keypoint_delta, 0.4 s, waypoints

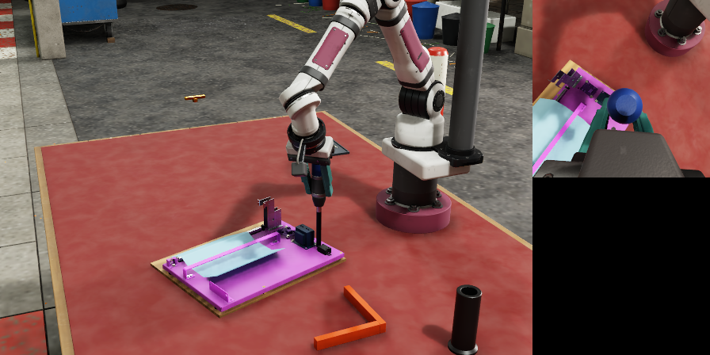R 97 539 1231, 18 88 44, 93 -1 -37, 29. Camera 1456, -1 38 92, 100 2 0

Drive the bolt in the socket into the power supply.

R502500498526500490472500511
